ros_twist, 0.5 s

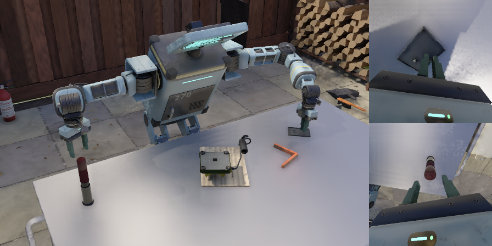R 381 -652 265, 0 1 -100, 42 -91 -1, 56. L 417 503 36, 6 -9 -99, 99 -9 7, 11. Base. Camera 1717 -904 1170, -75 40 -52, 48 88 0

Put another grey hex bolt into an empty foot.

right_twist: {linear: {x: 0.000, y: 0.000, z: 0.000}, angular: {x: 0.00, y: 0.00, z: 0.00}}
right_gripper: {position: 0.056}
left_twist: {linear: {x: 0.000, y: 0.000, z: 0.072}, angular: {x: 0.00, y: 0.00, z: 0.00}}
left_gripper: {position: 0.000}
cmd_vel: {linear: {x: 0.000, y: 0.000}, angular: {z: 0.000}}
